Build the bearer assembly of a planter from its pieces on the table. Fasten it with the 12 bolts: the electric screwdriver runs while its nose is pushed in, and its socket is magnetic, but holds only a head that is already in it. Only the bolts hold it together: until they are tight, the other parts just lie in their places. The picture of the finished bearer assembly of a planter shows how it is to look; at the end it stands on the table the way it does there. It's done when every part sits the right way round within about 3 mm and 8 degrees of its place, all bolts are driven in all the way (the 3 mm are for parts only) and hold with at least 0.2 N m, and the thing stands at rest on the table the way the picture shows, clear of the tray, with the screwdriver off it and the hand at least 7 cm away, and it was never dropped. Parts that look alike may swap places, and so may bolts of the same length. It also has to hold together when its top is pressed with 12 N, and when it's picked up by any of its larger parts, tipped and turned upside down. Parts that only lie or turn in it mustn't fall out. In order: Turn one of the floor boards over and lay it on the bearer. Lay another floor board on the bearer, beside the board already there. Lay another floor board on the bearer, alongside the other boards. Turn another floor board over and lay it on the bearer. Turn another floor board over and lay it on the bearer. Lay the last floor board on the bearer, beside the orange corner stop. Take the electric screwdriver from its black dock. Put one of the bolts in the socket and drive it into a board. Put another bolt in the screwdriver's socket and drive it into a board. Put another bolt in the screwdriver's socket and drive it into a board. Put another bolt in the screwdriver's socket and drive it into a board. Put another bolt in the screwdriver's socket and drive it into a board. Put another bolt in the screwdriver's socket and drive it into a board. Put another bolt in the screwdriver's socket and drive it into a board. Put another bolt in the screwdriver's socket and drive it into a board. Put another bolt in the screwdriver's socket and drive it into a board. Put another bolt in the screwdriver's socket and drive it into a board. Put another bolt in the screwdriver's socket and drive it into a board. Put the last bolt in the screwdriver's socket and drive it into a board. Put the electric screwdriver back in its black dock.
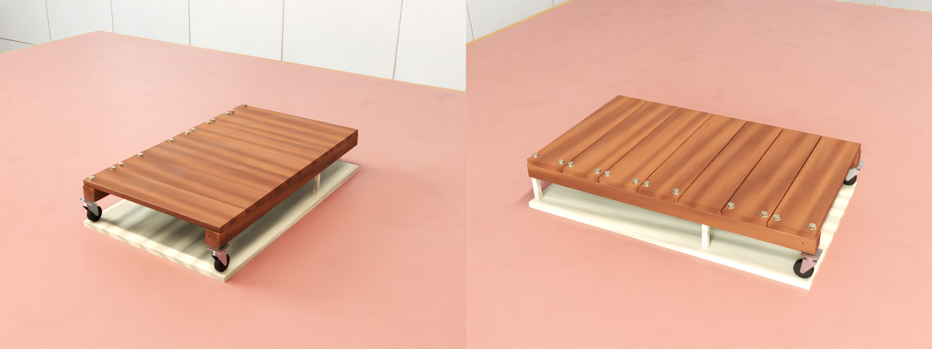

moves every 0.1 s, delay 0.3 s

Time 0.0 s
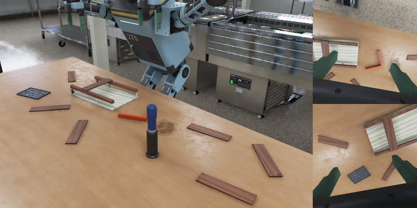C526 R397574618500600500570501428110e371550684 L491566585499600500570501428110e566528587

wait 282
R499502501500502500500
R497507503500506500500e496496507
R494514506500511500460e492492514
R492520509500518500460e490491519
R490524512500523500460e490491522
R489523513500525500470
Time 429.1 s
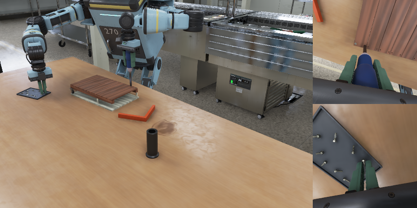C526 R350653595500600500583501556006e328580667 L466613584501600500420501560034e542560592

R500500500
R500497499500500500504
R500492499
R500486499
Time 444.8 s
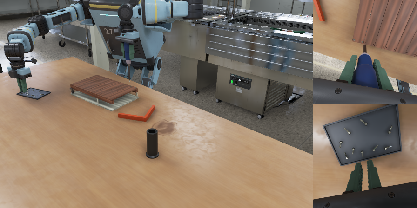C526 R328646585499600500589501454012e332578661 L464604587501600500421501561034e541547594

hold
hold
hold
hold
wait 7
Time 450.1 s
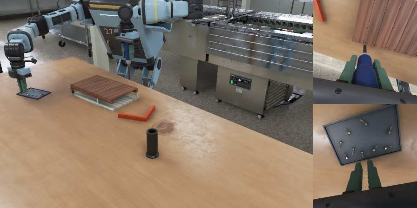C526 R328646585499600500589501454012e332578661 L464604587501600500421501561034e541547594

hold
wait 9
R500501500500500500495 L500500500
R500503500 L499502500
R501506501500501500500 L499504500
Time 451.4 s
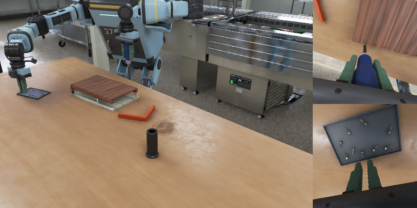C526 R328646585499600500589501454012e332578661 L464604587501600500421501561034e541547594

R501509503 L499507500
R501510504501501499500 L498508499
R501508504501501499500 L499507499
R502505503500501500500 L500504499
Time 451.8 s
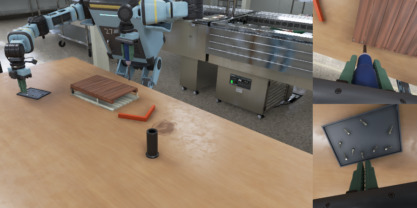C526 R329648585499600500589501454004e332578661 L464605586501600500421501561034e541547593

R501503502
hold
hold
hold
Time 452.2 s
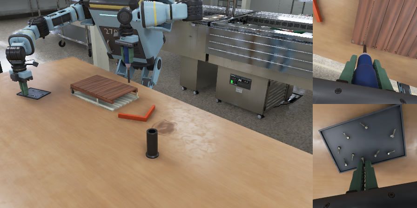C526 R329651587500600501588501452004e332580662 L464608586501600500421501561034e540549593

hold
hold
hold
L500500499
L500502499
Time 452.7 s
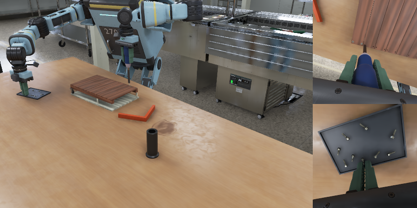C526 R329651587500600501588501452004e332580662 L464608586501600500421501561034e540549593

L500504499
L500504500
L500504501
L500506500
L500507500
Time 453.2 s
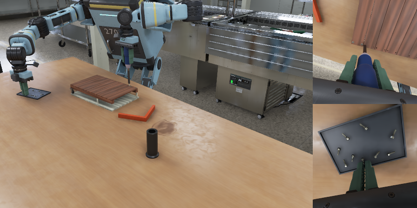C526 R329651587500600501588501452004e332580662 L464609586501600500421501561034e540549593

L500498500
L500497500
hold
hold
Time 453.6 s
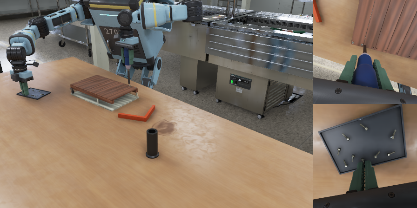C526 R329651587500600501588501452004e332580662 L464610586501600500421501561034e540550593

hold
hold
L500500500
L500503500
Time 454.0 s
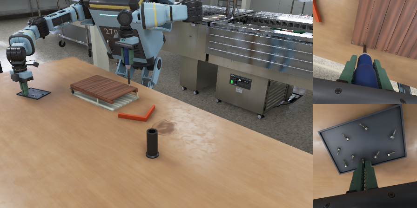C526 R329651587500600501588501452004e332580662 L464610586501600500421501561034e540550593

L500506500
L500507500
L500506500
L500506500
hold
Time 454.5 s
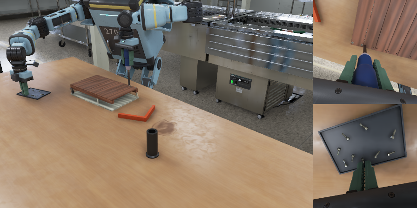C526 R329651587500600501588501452004e332580662 L464611586501600500421500561034e540550593

hold
hold
L500504499e502514499
L500505499
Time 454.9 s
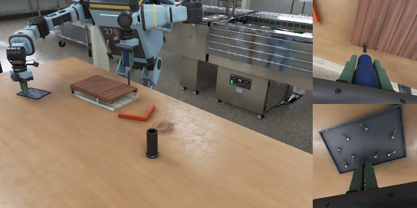C526 R329651587500600501588501452004e332580662 L464612586501600500421501561034e540551592

R499501500
R499500499
R501503502
R502502504 L500505500
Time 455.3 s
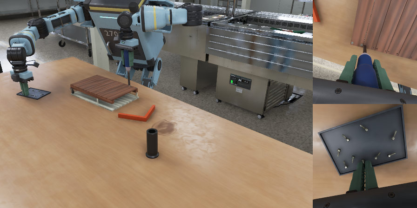C526 R329651587500600501588501452004e330582662 L464612586501600500421501561034e540554592

R502500504 L500506500
R502500503
hold
R501500500500500500505 L500506499
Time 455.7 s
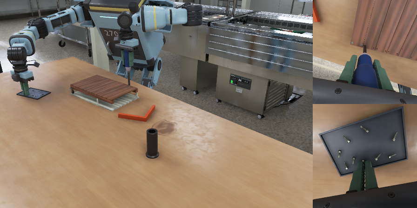C526 R330652588500600501588501452004e330582663 L464612586501600500421501561034e540554592

R500501499
R499501498
R499503498
R500503499
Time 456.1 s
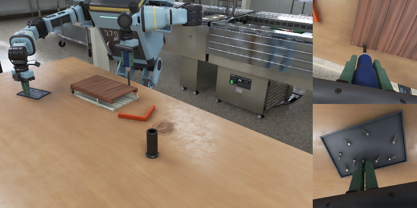C526 R330652589499600501588501452008e329582664 L464612586501600500421501561034e540554592

R501503500 L500506500
hold
R500502500
R500502500 L500506499
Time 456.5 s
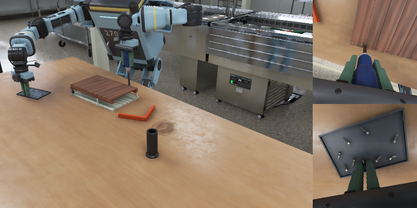C526 R330653588500600501588501452008e329583664 L464613586501600500421501561034e540554592

R500502500
R499503499
R499504499
R500501499
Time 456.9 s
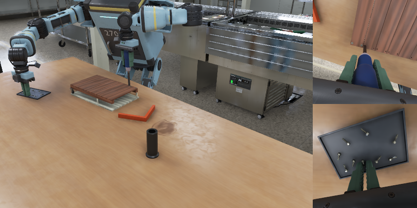C526 R330653589499600500588501452008e329583664 L464613586501600500421501561034e540554592

R500501500
hold
hold
hold
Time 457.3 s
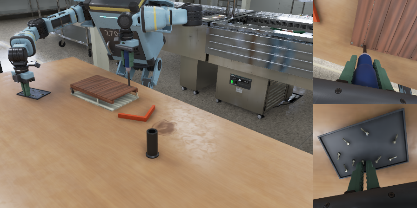C526 R330653588499600501588501452008e329583664 L464613586501600500421501561034e540554592

hold
R499501500500500500497 L500505500
L500506500
hold
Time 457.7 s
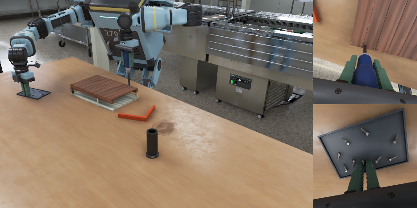C526 R330653589499600500588501452008e329583664 L464613586501600500421501561034e540554592

R500501499501500500497
hold
R500501499500500500500 L500506499
R500501499500500500504
